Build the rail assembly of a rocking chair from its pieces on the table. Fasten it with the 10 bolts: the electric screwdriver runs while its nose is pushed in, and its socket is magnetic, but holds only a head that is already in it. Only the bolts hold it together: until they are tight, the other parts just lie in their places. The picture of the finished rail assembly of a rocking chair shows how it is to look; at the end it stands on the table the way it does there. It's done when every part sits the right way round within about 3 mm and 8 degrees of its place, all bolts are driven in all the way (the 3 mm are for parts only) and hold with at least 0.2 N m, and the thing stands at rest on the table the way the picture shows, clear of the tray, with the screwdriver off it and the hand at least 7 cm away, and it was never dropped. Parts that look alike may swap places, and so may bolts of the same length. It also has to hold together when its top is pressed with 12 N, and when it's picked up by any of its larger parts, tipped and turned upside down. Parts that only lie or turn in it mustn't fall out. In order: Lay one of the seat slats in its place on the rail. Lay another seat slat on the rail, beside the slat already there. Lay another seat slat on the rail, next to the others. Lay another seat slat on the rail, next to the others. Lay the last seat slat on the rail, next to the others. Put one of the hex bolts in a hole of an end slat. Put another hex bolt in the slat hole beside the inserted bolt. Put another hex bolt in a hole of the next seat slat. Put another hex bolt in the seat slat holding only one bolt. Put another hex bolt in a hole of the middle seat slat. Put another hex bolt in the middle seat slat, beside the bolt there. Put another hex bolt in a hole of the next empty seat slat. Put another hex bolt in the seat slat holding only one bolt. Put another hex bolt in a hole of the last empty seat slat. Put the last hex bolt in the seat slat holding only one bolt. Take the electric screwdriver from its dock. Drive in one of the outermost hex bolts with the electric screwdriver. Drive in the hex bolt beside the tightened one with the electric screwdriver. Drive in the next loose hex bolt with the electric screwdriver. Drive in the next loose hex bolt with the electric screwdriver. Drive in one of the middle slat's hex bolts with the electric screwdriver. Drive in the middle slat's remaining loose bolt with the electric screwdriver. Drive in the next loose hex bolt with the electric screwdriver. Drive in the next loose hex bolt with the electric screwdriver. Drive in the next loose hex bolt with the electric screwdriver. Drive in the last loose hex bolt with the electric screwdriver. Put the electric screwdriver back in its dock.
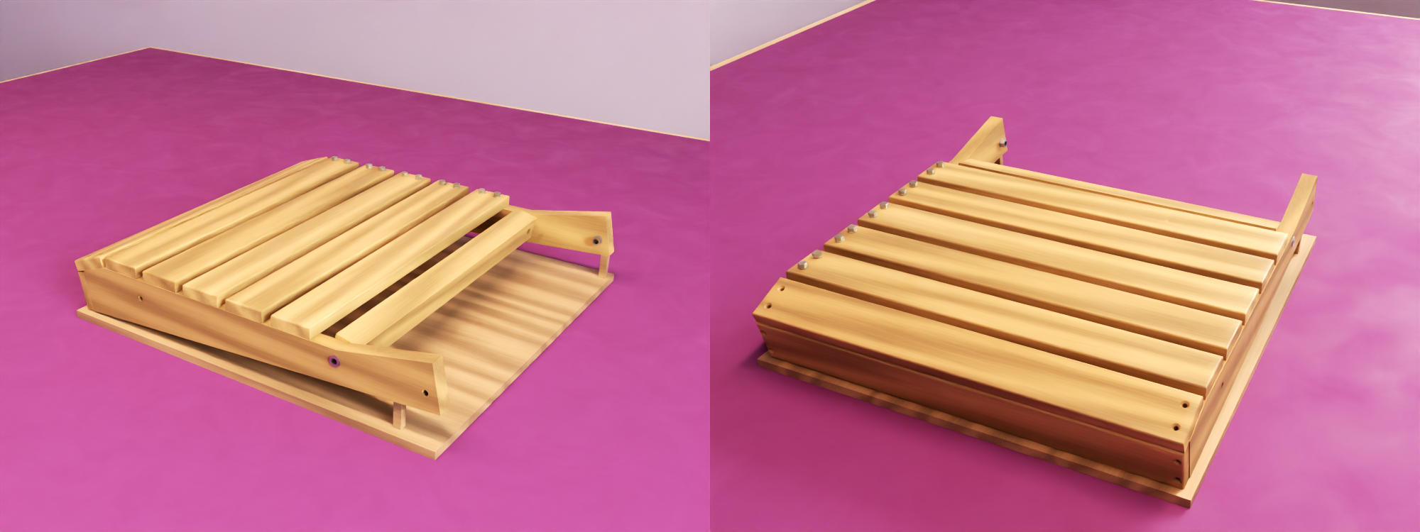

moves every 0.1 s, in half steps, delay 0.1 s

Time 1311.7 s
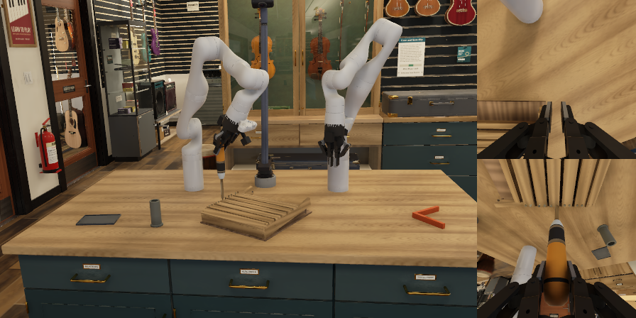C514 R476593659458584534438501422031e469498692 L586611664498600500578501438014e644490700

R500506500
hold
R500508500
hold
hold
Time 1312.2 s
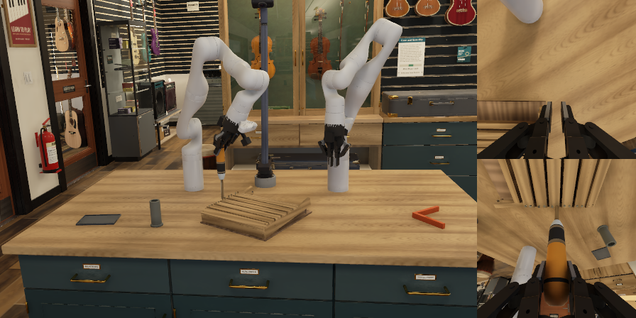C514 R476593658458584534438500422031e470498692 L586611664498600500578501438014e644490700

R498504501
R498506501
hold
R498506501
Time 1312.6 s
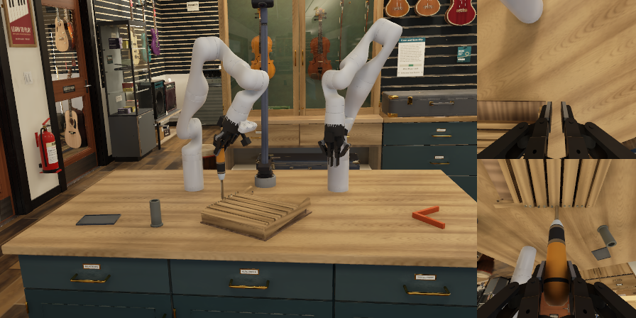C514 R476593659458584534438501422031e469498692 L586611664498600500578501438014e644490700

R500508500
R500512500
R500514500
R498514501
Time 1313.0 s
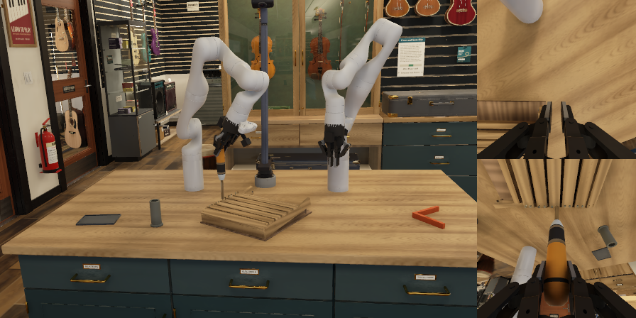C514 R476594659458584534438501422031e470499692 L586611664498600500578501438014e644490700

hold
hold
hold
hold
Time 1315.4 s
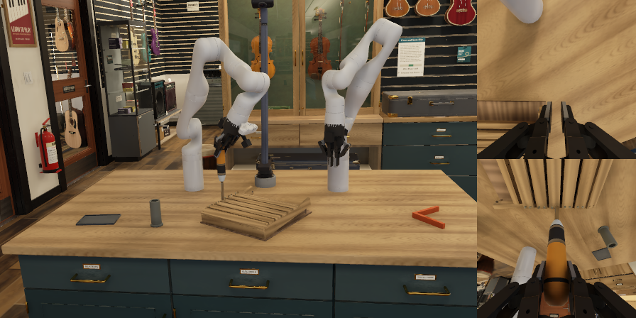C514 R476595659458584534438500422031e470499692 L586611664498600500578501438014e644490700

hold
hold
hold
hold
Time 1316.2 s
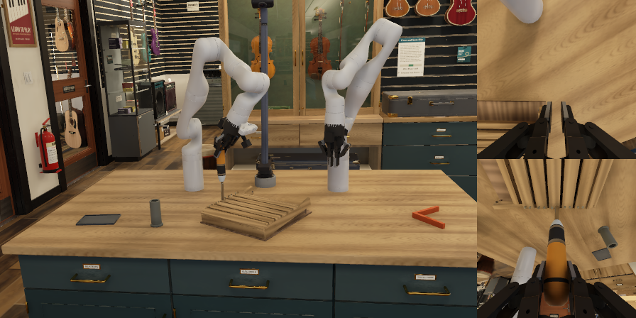C514 R476595659458584534438500422031e470499692 L586611664498600500578501438014e644490700

R498512501
hold
hold
R500514500
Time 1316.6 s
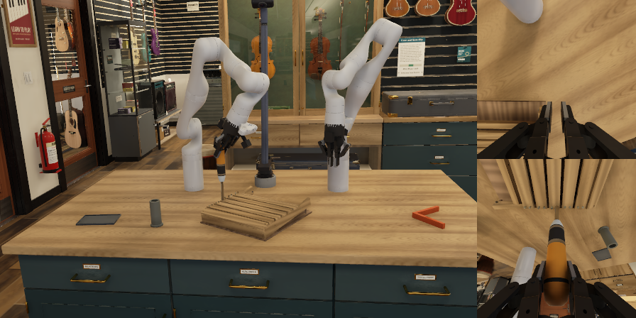C514 R476595659458584534438500422031e470499692 L586611664498600500578501438014e644490700

hold
hold
hold
hold
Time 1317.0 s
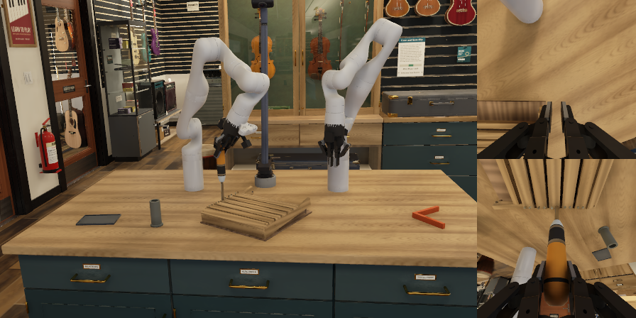C514 R476596659458584534438500422031e470499691 L586611664498600500578501438014e644490700

hold
hold
hold
hold
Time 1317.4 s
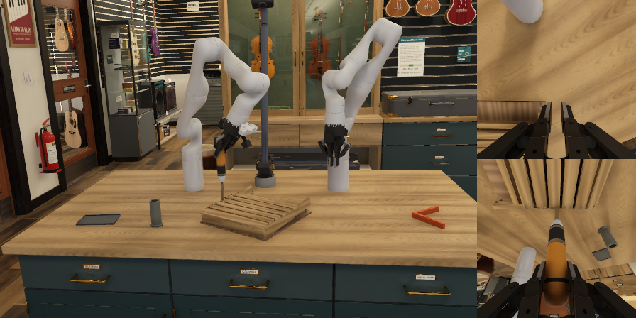C514 R476596659458584534438500422031e470499692 L586611664498600500578501438014e644490700

hold
hold
hold
hold
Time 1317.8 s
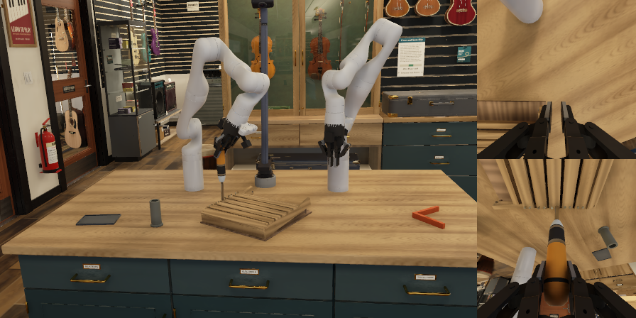C514 R476596659458584534438500422031e470499692 L586611664498600500578501438014e644490700

hold
hold
hold
hold
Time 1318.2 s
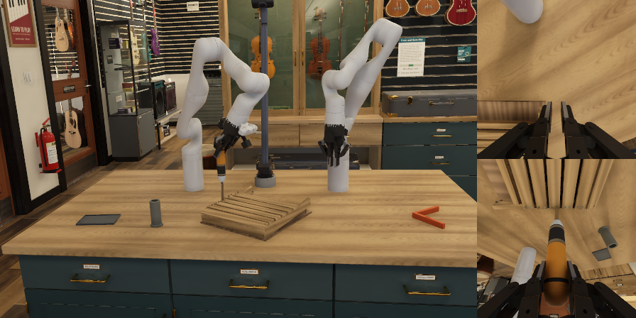C514 R476596659458584534438500422031e470499692 L586611664498600500578501438014e644490700

hold
hold
hold
hold
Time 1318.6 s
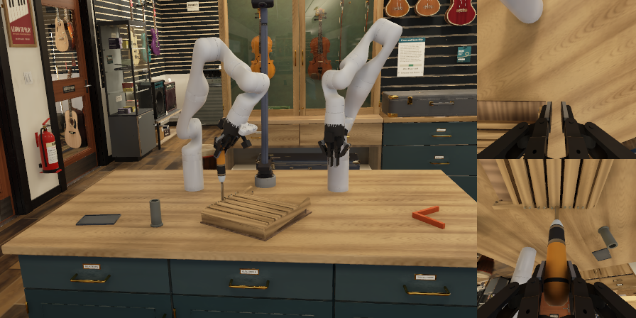C514 R476596659458584534438500422031e470499692 L586611664498600500578501438014e644490700

hold
hold
hold
hold
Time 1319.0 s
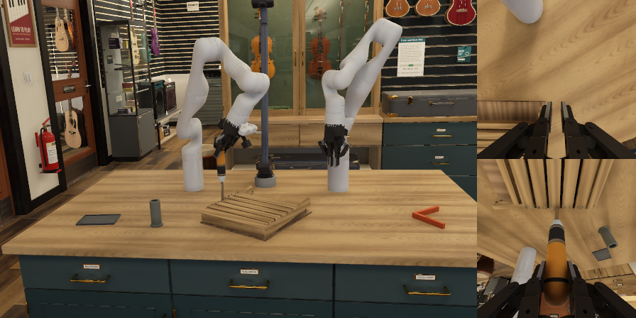C514 R476596659458584534438500422031e470499692 L586611664498600500578501438014e644490700

hold
hold
hold
hold
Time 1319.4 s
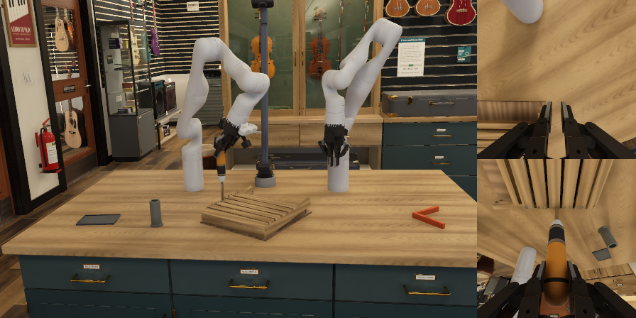C514 R476596659458584534438500422031e470499692 L586611664498600500578501438014e644490700

hold
hold
hold
hold
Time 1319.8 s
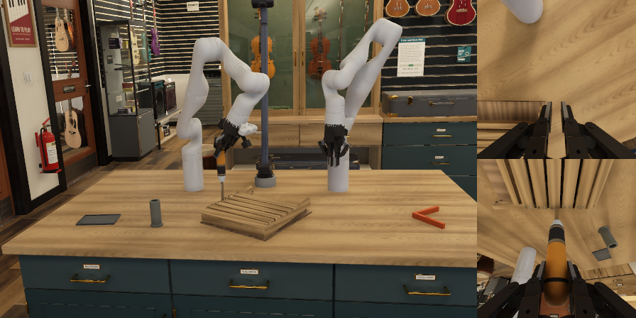C514 R476596659458584534438500422031e470499692 L586611664498600500578501438014e644490700

hold
hold
hold
hold
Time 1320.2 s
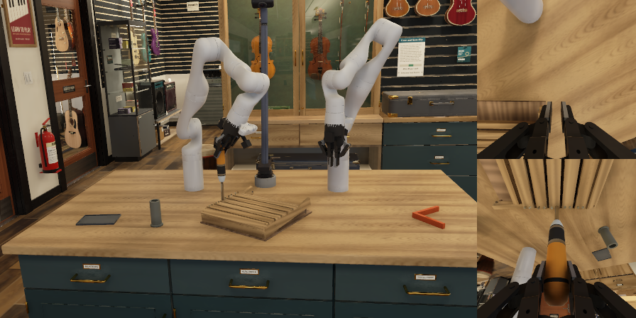C514 R476596659458584534438500422031e470499692 L586611664498600500578501438014e644490700

hold
hold
hold
hold
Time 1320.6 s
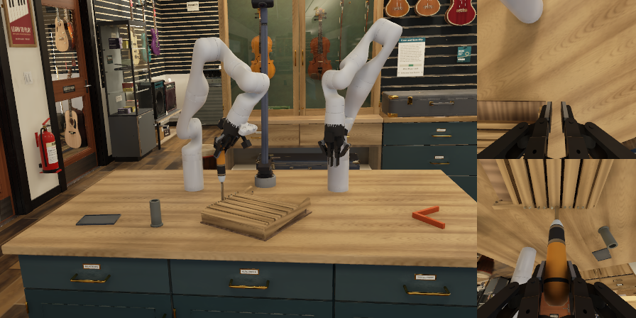C514 R476596659458584534438500422031e470499692 L586611664498600500578501438014e644490700

hold
hold
hold
hold
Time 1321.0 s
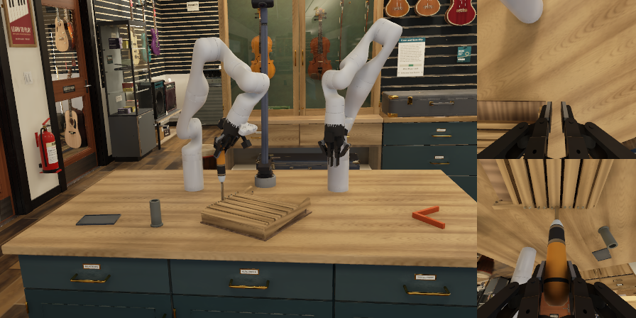C514 R476596659458584534438500422031e470499692 L586611664498600500578501438014e644490700

hold
hold
hold
hold
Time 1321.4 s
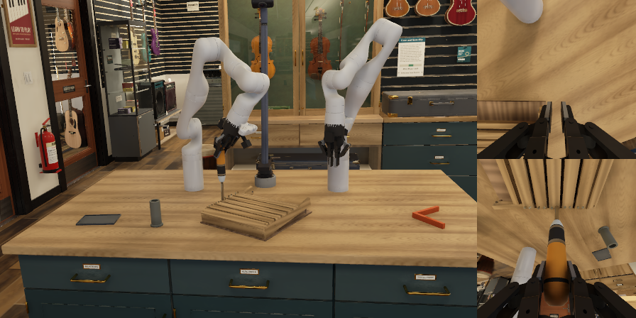C514 R476596659458584534438500422031e470499692 L586611664498600500578501438014e644490700

hold
R500510500
R499506498
R499498498
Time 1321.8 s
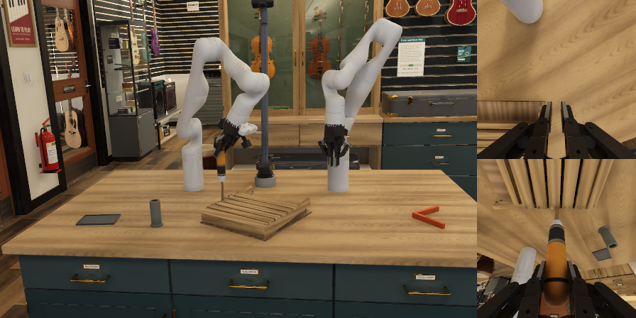C514 R476595659458584534438500422031e470499692 L586611664498600500578501438014e644490700

R499490498
R501480502
R504468509
R507462516
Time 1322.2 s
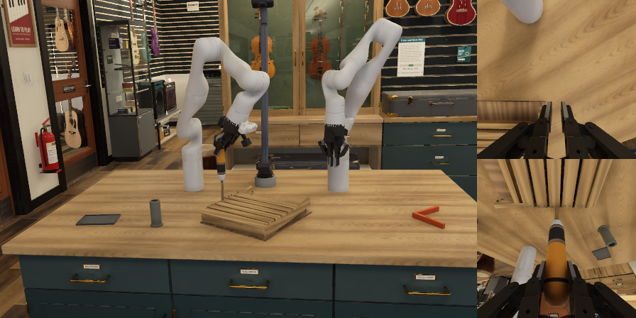C514 R476592659458584534438500422031e469498693 L586611664498600500578501438014e644490700

R510472517
R507484515
R503492507
R501496502
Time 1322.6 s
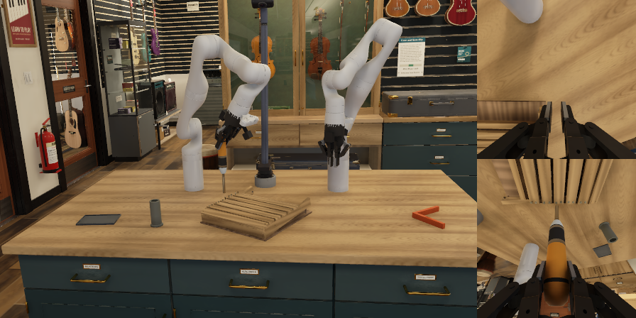C514 R477588662458584534438500422031e469496696 L586611664498600500578501438014e644490700

hold
hold
hold
hold
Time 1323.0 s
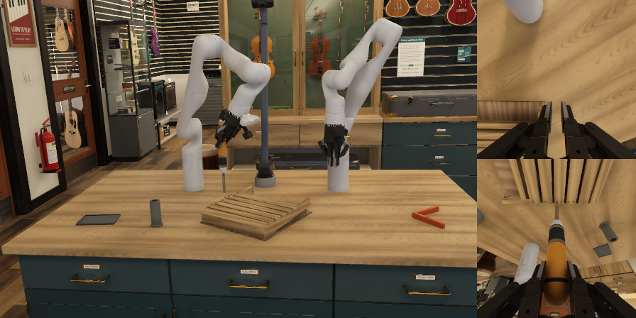C514 R477588662458584534438500422031e469496695 L586611664498600500578501438014e644490700

hold
hold
hold
hold
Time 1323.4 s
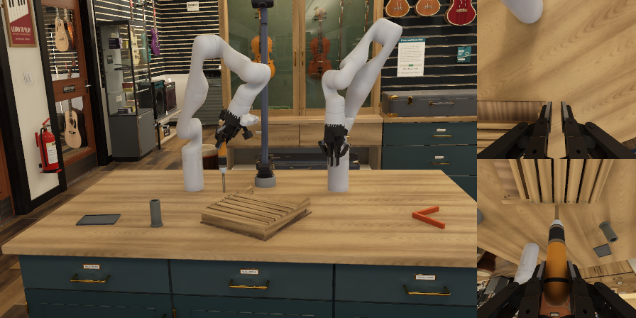C514 R477588662458584534438500422031e469496695 L586611664498600500578501438014e644490700

hold
hold
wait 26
R502502499
R503508497
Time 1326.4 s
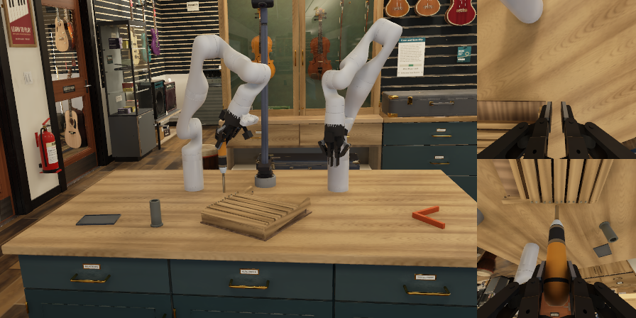C514 R477588662458584534438500422031e469496695 L586611664498600500578501438014e644490700

R503514497
R504516498
R502514499
R502510499
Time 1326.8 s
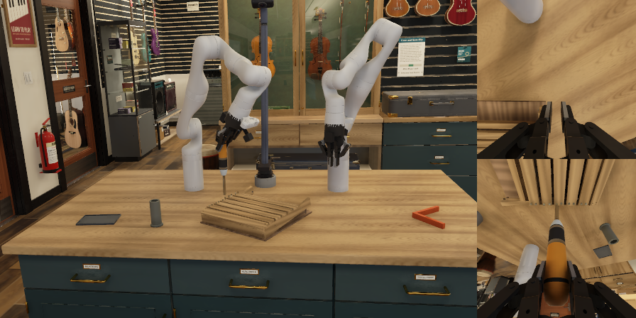C514 R478591661458584534438500422031e470498694 L586611664498600500578501438014e644490700

R500506500
R500504500
R500504500
hold
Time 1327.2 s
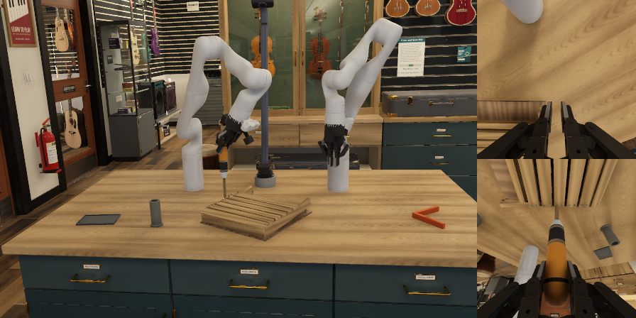C514 R478593662458584534438500422031e470498694 L586611664498600500578501438014e644490700

R500500500
hold
R502502499
hold
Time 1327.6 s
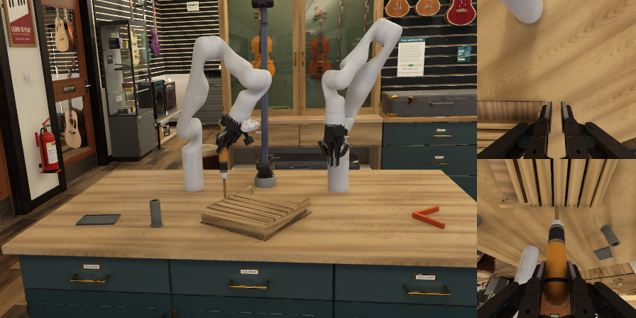C514 R478593661458584534438500422031e470498694 L586611664498600500578501438014e644490700

hold
hold
R500504500
hold
R498504501
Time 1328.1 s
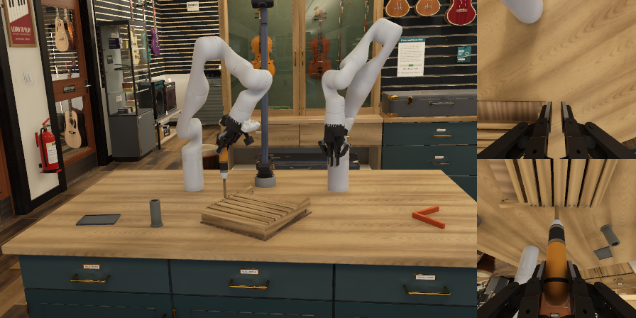C514 R478593661458584534438500422031e470498693 L586611664498600500578501438014e644490700

R498504501
R497504499
R499506498
hold
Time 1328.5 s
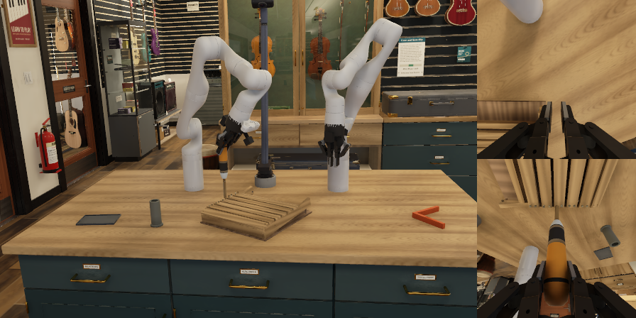C514 R478593661458584534438500422031e470498694 L586611664498600500578501438014e644490700

hold
R500506500
R500510500
R500512500
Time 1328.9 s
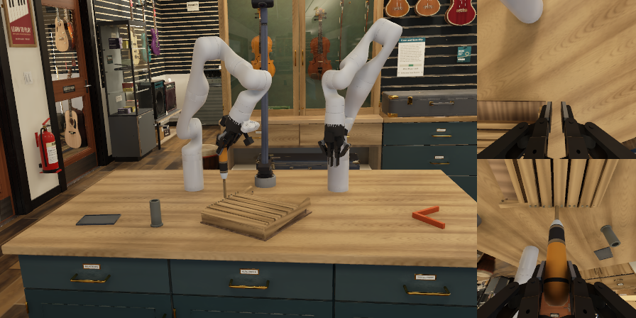C514 R478593661458584534438501422031e470498693 L586611664498600500578501438014e644490700

R500512500
R500512500
hold
hold
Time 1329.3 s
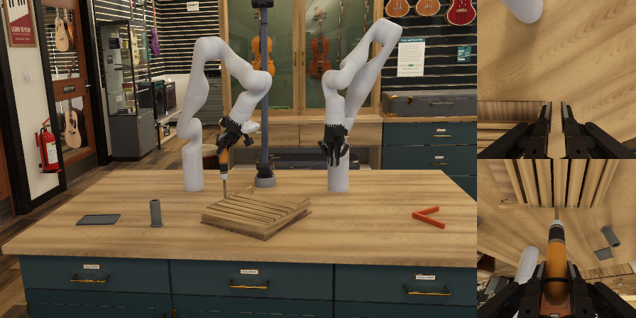C514 R478594661458584534438501422031e471498693 L586611664498600500578501438014e644490700

hold
hold
hold
hold
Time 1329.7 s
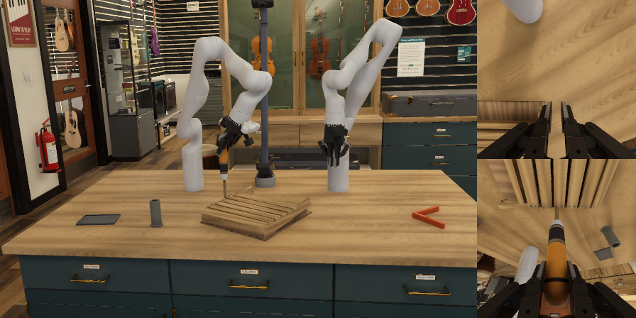C514 R478594661458584534438501422031e471498693 L586611664498600500578501438014e644490700

hold
hold
R500510500
hold
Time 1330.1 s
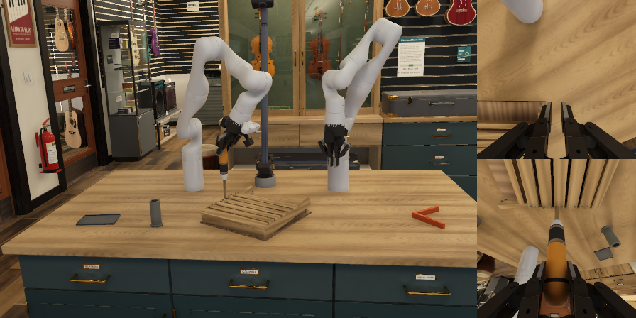C514 R478594661458584534438501422031e471498693 L586611664498600500578501438014e644490700

hold
hold
R500510500
hold
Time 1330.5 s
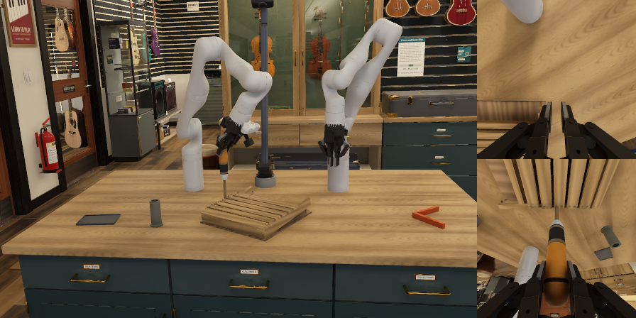C514 R478595661458584534438501422031e471499693 L586611664498600500578501438014e644490700

hold
R498510501
hold
R500510500
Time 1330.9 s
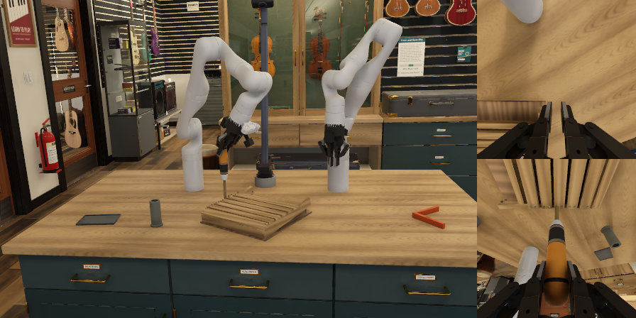C514 R478595661458584534438500422031e471498693 L586611664498600500578501438014e644490700

hold
R500510500
hold
R498510501
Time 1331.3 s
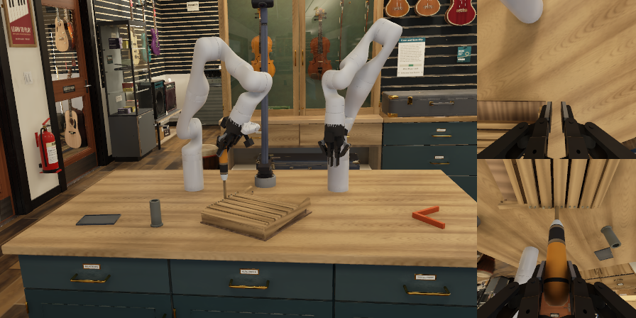C514 R478595661458584534438500422031e471499693 L586611664498600500578501438014e644490700

hold
R498510501
hold
hold
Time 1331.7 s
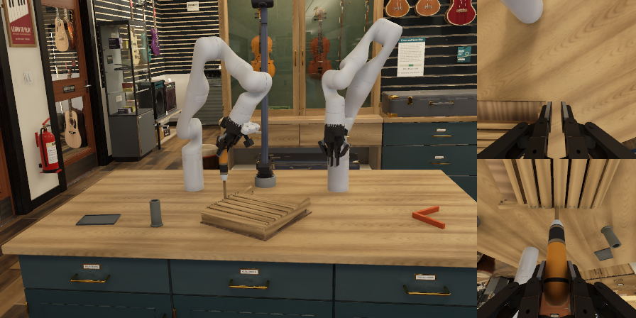C514 R478595661458584534438500422031e471498693 L586611664498600500578501438014e644490700

R500510500
hold
R500510500
hold
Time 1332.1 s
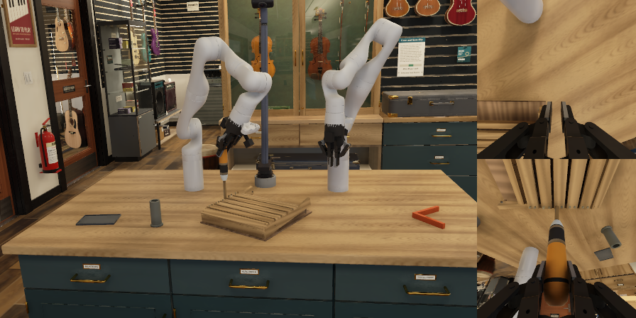C514 R478595661458584534438500422031e471499693 L586611664498600500578501438014e644490700

R498512501
hold
hold
R500512500
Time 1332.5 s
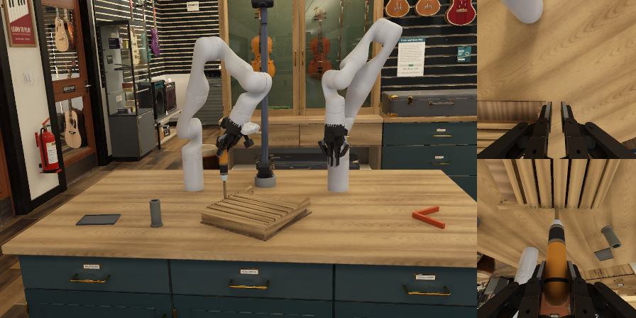C514 R478595661458584534438501422031e471498693 L586611664498600500578501438014e644490700

hold
R500512500
hold
hold
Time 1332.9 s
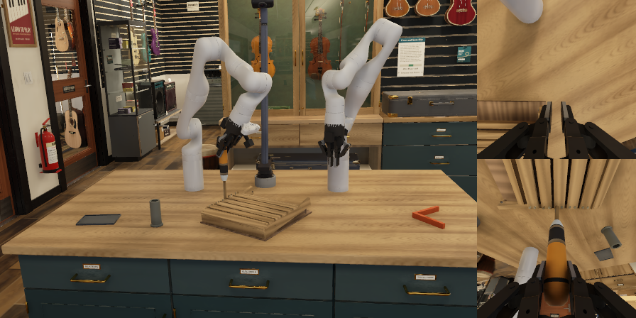C514 R478596661458584534438500422031e471499693 L586611664498600500578501438014e644490700

R500512500
hold
hold
hold
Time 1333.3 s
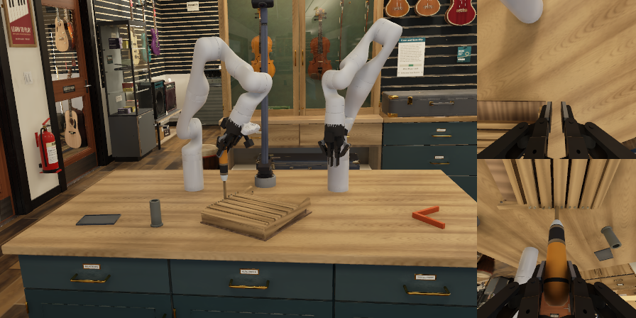C514 R478596661458584534438500422031e471499693 L586611664498600500578501438014e644490700

hold
hold
hold
hold
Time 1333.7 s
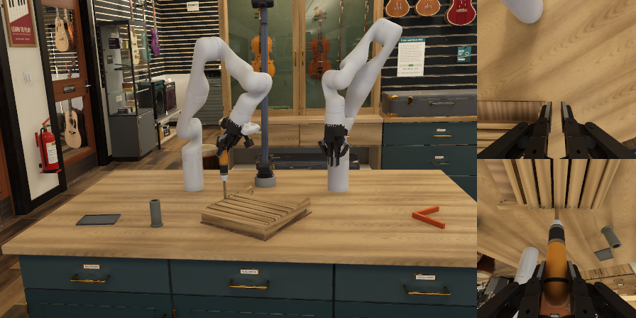C514 R478596661458584534438500422031e471499693 L586611664498600500578501438014e644490700

hold
hold
R500508500
R499502498
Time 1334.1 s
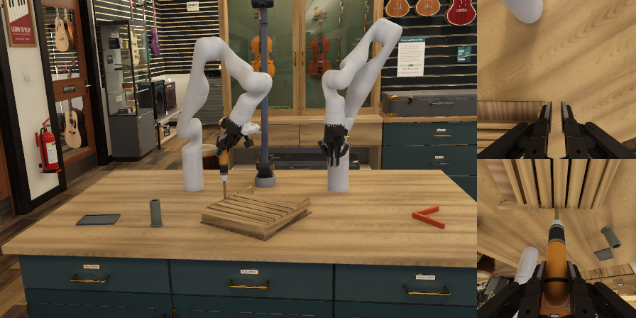C514 R478596661458584534438500422031e471499693 L586611664498600500578501438014e644490700

R501492497
R501482497
R505474506
R511462519
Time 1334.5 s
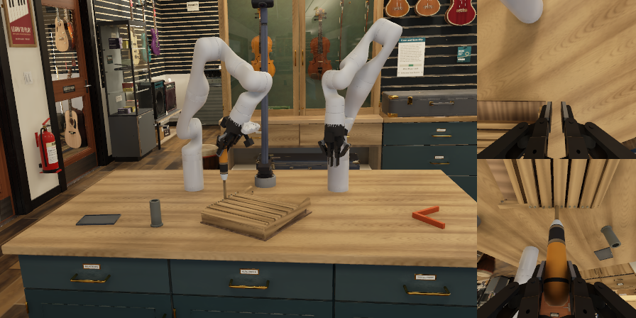C514 R478594661458584534438501422031e471499693 L586611664498600500578501438014e644490700

R514468527
R512480527
R510488517
hold
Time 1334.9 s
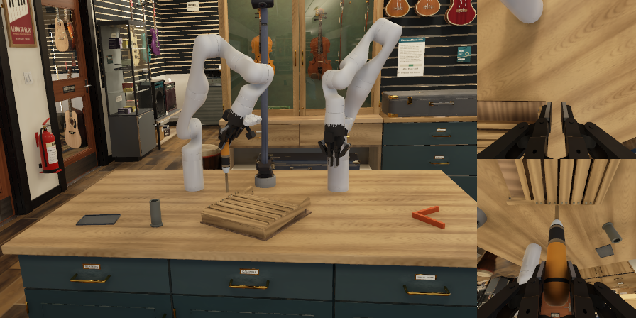C514 R480588666458584534438500422031e470496697 L586611664498600500578501438014e644490700

hold
hold
hold
R500498500
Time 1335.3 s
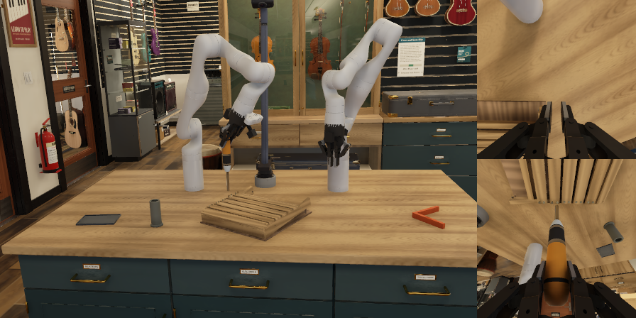C514 R481588667458584534438500422031e470496698 L586611664498600500578501438014e644490700

hold
hold
hold
hold
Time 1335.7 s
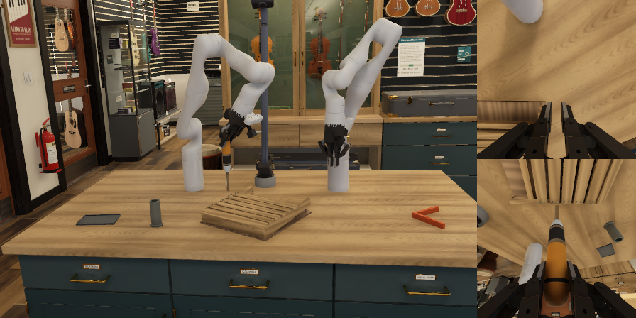C514 R481588667458584534438500422031e470496698 L586611664498600500578501438014e644490700

hold
hold
hold
hold
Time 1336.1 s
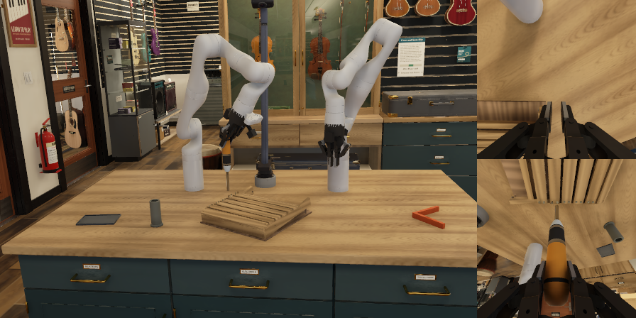C514 R481588667458584534438500422031e470496698 L586611664498600500578501438014e644490700

hold
hold
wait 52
R500500500
R502506499
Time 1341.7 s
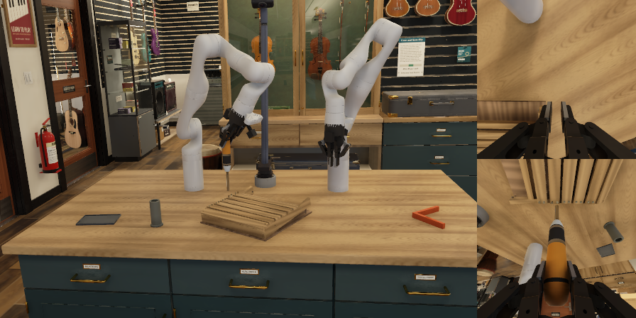C514 R481588667458584534438500422031e470496698 L586611664498600500578501438014e644490700

R501514497
R503518497
R502514495
R503510497
